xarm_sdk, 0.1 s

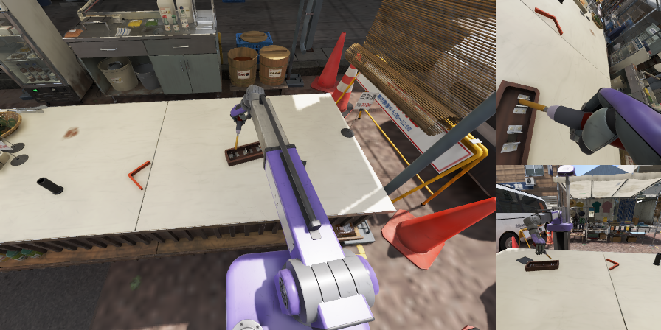R 830 135 936, 12 -19 -97, 37 92 -14, 2, tips 16 39 119, 21 57 122, 4 55 121, -12 54 120, -27 56 107. Base. Head -5 54. Camera 30 165 1653, 58 -5 -81, -9 -100 0
arm.set_servo_cartesian([830.3, 135.5, 935.8, -172.0, 10.7, 159.5])
arm.set_gripper_position(18)
arm.move_thumb(16.0, 39.3, 119.4)
arm.move_index(20.5, 57.0, 121.6)
arm.move_middle(3.9, 55.4, 121.3)
arm.move_ring(-12.2, 54.1, 119.8)
arm.move_little(-27.4, 56.2, 107.4)
base.move(0.0, 0.0, 0.0)
head.move(-5.0, 54.0)

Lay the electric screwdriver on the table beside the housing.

arm.set_servo_cartesian([820.4, 156.8, 927.1, -176.0, 3.9, 152.0])
arm.set_gripper_position(1)
arm.move_thumb(16.6, 47.0, 116.8)
arm.move_index(20.4, 50.3, 119.6)
arm.move_middle(4.0, 55.3, 121.3)
arm.move_ring(-12.2, 54.0, 119.8)
arm.move_little(-27.2, 56.2, 107.6)
base.move(0.0, -0.1, 0.0)
